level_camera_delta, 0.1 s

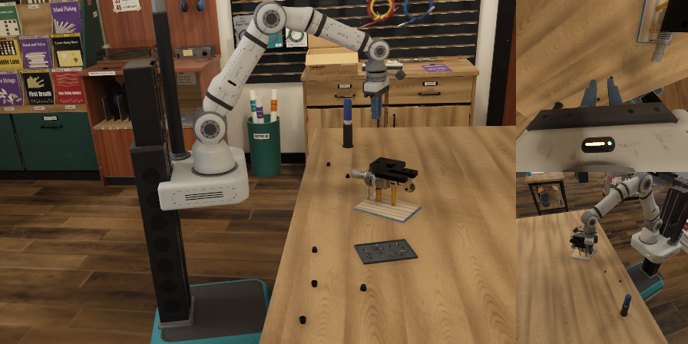R 376 514 1728, 1 100 1, -57 2 -82, 20. Base. Camera 758, -3 38 93, 100 7 0

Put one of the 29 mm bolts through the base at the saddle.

R494497523500495499500 B512503451
